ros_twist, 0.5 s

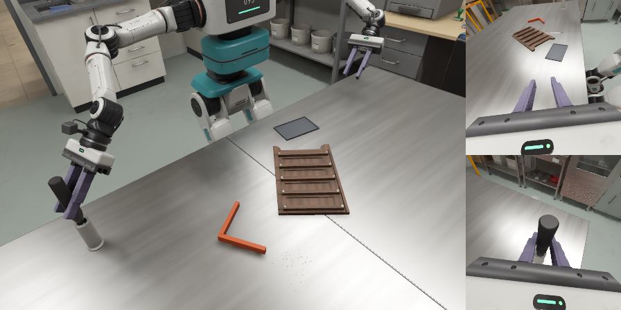R 463 -829 160, 26 -71 -65, -94 -34 0, 31. L 437 281 128, 24 -77 -59, -95 -30 0, 40. Base. Camera 1119 -747 703, -65 41 -64, 58 81 -8

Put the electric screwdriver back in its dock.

right_twist: {linear: {x: -0.001, y: -0.001, z: -0.035}, angular: {x: 0.00, y: 0.00, z: 0.00}}
right_gripper: {position: 0.000}
left_twist: {linear: {x: 0.000, y: 0.000, z: 0.000}, angular: {x: 0.00, y: 0.00, z: 0.00}}
left_gripper: {position: 0.040}
cmd_vel: {linear: {x: 0.000, y: 0.000}, angular: {z: 0.000}}
